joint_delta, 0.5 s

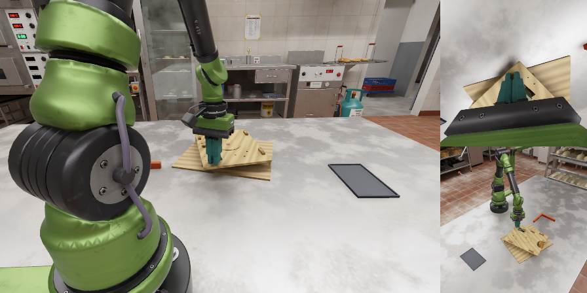R joints 27 19 7 125 -15 43 -5, 310 -119 51, 0 0 -100, 41 91 0, 5. Camera -174 -122 314, 90 -2 -43, -3 -100 -1

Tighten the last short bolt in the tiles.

R480504484496512500674499
